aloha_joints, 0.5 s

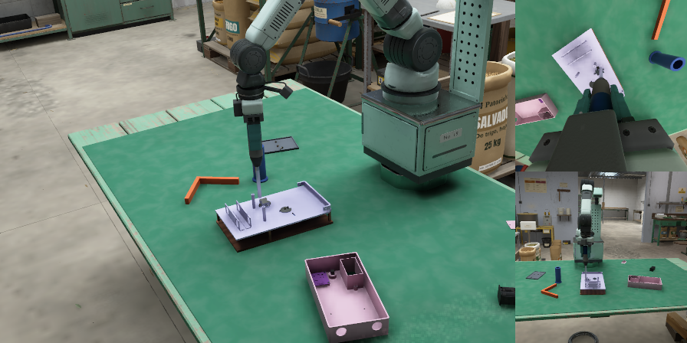R joints -2 34 -6 104 5 42 16, 480 -56 223, 1 0 -100, -41 -91 0, 35. Camera 1069 1182 854, -38 -80 -46, -88 46 -8
[-0.030, 0.594, -0.111, 1.820, 0.094, 0.726, 0.284, 0.37]

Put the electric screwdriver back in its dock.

[0.005, 0.506, -0.231, 1.872, 0.155, 0.780, 0.494, 0.00]
